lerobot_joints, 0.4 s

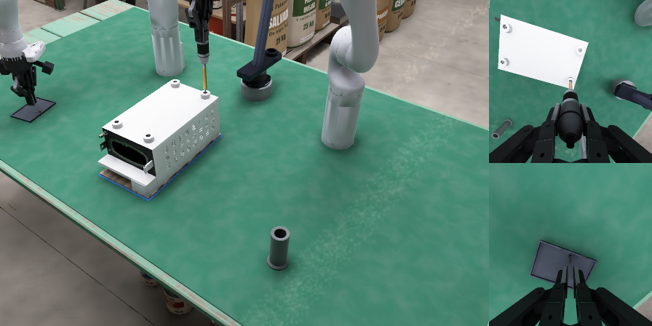R joints -40 45 -34 101 33 45 114, 501 -472 60, 0 1 -100, 82 57 0, 8. L joints 19 14 -46 92 10 79 3, 270 21 326, 0 0 -100, -94 -34 0, 29. Camera 1078 749 826, -61 -45 -65, -60 80 1
{"right_j1.pos": -39.6, "right_j2.pos": 44.6, "right_j3.pos": -33.9, "right_j4.pos": 100.7, "right_j5.pos": 33.1, "right_j6.pos": 45.2, "right_j7.pos": 114.0, "right_grip.pos": 9, "left_j1.pos": 19.2, "left_j2.pos": 13.6, "left_j3.pos": -46.1, "left_j4.pos": 92.0, "left_j5.pos": 10.3, "left_j6.pos": 78.6, "left_j7.pos": 3.5, "left_grip.pos": 34}

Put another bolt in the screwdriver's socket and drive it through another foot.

{"right_j1.pos": -39.6, "right_j2.pos": 44.7, "right_j3.pos": -33.9, "right_j4.pos": 100.7, "right_j5.pos": 33.1, "right_j6.pos": 45.2, "right_j7.pos": 114.0, "right_grip.pos": 11, "left_j1.pos": 19.5, "left_j2.pos": 14.1, "left_j3.pos": -45.9, "left_j4.pos": 93.3, "left_j5.pos": 10.7, "left_j6.pos": 77.0, "left_j7.pos": 3.2, "left_grip.pos": 0}
